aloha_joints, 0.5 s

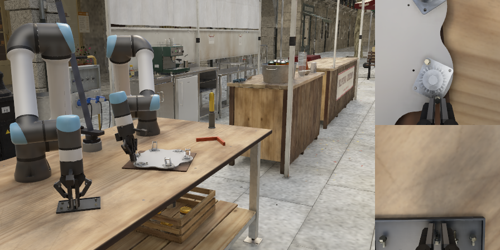R joints -37 9 135 149 91 10, 469 -569 31, 5 -7 -100, -74 -67 0, 8. L joints 52 29 103 139 101 66, 376 -127 55, 23 2 -97, 25 -97 4, 6. Camera 1423 -1412 576, -49 84 -23, 86 50 -2
[0.908, 0.498, 1.802, 2.432, 1.765, 1.152, 0.07, -0.652, 0.163, 2.361, 2.606, 1.588, 0.180, 0.09]

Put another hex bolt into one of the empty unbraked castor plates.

[0.908, 0.503, 1.804, 2.438, 1.765, 1.152, 0.00, -0.649, 0.165, 2.366, 2.614, 1.588, 0.183, 0.11]
